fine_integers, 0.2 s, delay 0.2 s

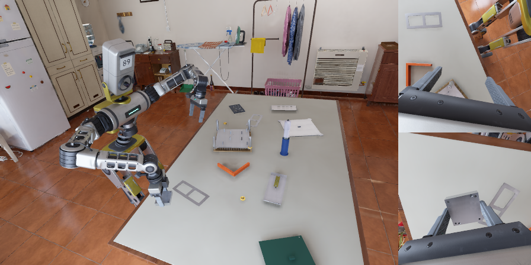R 475 -263 105, 2 10 -99, -44 90 8, 67. L 379 209 261, -14 -28 -95, -88 48 -1, 102. Base. Camera 1049 -774 873, -48 71 -52, 86 51 -9
47503,-26319,10509,-6947,30177,1419,6736,37931,20914,26064,14556,-24707,2474,10205,0,0,0

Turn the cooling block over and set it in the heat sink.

42520,-22044,17323,-4979,29453,4989,5501,39954,17421,24611,11883,-19579,6215,9605,-16,-2,1
